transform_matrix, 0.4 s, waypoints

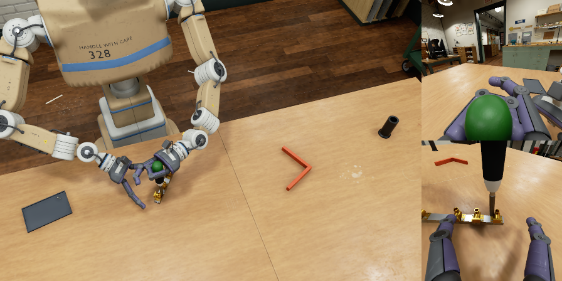R 534 -48 51, 59 66 -47, 75 -66 0, 126, tips 0 -75 146, 0 74 147. L 584 -85 184, 37 -93 2, -93 -37 -2, 0, tips 0 2 139, 0 18 63. Base. Camera 1153 -101 1131, -54 24 -81, 39 92 1
right matrix: 0.310 0.749 0.585 0.534 0.353 -0.663 0.660 -0.048 0.883 0.002 -0.470 0.051; gripper: 0.126; thumb: 0.000 -0.075 0.146; index: 0.000 0.074 0.147
left matrix: -0.022 -0.929 0.369 0.584 0.010 -0.369 -0.929 -0.085 1.000 -0.017 0.017 0.184; gripper: 0.000; thumb: 0.000 0.002 0.139; index: 0.000 0.018 0.063
base: 0.000 0.000 0.000

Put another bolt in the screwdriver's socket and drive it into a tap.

right matrix: 0.311 0.749 0.585 0.534 0.354 -0.663 0.660 -0.047 0.882 0.002 -0.471 0.051; thumb: 0.000 -0.074 0.147
left matrix: -0.021 -0.929 0.369 0.584 0.011 -0.369 -0.929 -0.085 1.000 -0.015 0.018 0.180; thumb: 0.000 -0.003 0.138; index: -0.004 -0.011 0.021
